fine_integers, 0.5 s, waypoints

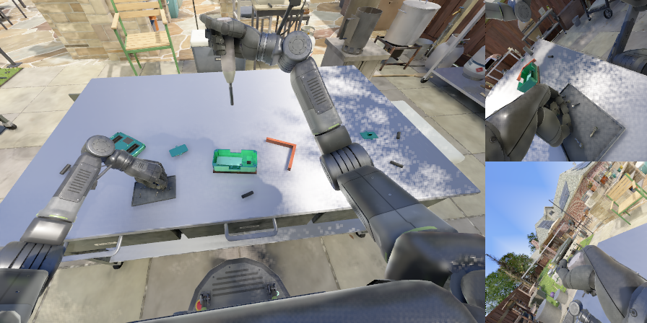R 572 26 441, -38 92 10, 93 37 6, 0, tips 36 64 102, 20 35 74, 5 32 74, -8 28 71, -20 28 68. L 450 254 -1, -2 -8 -100, 21 98 -8, 0, tips 17 -38 106, 20 -52 108, 6 -44 74, -10 -41 66, -21 -39 59. Base. Head -7 50. Camera 98 -9 591, 59 -8 -80, -12 -99 1
57168,2649,44051,-8208,-13142,-10012,0,3638,6449,10218,1965,3481,7446,519,3235,7362,-845,2758,7069,-2036,2756,6812,44985,25358,-117,-3260,-31149,1244,0,1750,-3785,10615,1955,-5183,10789,603,-4381,7415,-991,-4053,6563,-2120,-3944,5915,0,0,0,-1235,8723

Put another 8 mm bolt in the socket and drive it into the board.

57159,2657,44108,-8260,-13209,-9979,0,3320,7412,9591,2050,4214,5221,450,4436,5361,-976,3954,5068,-2238,4029,4809,44985,25538,-322,-3266,-31164,547,0,1746,-4032,10551,1951,-4822,10623,603,-4386,7122,-991,-4053,6263,-2120,-3944,5615,11,-14,-1,-1229,8721
